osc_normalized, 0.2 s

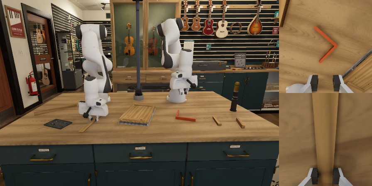R 482 -310 14, 0 0 -100, -23 -97 0, 25. L 444 299 181, 0 -1 -100, 34 -94 1, 27. Camera 1476 -18 463, -97 2 -26, 2 100 -1

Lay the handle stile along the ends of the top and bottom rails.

[0.002, 0.011, 0.111, 0.013, -0.003, 0.000, 1.00, -0.007, -0.091, 0.012, -0.201, -0.007, -0.056, -0.08]
